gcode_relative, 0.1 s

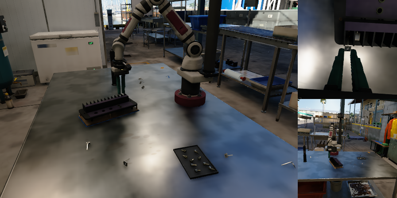R 370 -80 73, 2 -1 -100, 96 26 2, 13. Camera 518 965 480, -25 -88 -40, -96 29 -2

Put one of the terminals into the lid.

G91 G1 X0.0 Y0.0 Z0.0 A0.0 B0.0 C0.0 S10.4
